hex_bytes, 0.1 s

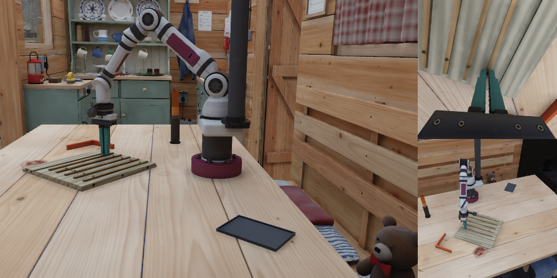R -367 355 1340, 0 100 0, -94 -1 33, 5. Camera 1149, 1 22 98, 100 -2 0

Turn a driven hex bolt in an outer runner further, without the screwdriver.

8008008008007FE7F1FF9
